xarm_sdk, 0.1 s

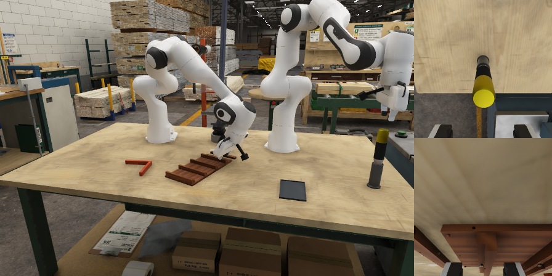R 327 92 43, -16 -43 -89, 93 -36 1, 40. L 424 718 290, 0 -1 -100, -100 0 0, 60. Camera 1548 340 538, -92 -25 -31, -25 97 -2
right.set_servo_cartesian([327.1, 92.3, 42.6, 179.7, 27.6, 68.7])
right.set_gripper_position(426)
left.set_servo_cartesian([423.9, 718.1, 290.1, 179.9, -0.5, -89.9])
left.set_gripper_position(640)

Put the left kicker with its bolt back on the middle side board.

right.set_servo_cartesian([304.4, 104.0, 51.6, 179.8, 27.8, 68.7])
left.set_servo_cartesian([424.0, 718.0, 290.1, 179.9, -0.5, -89.9])
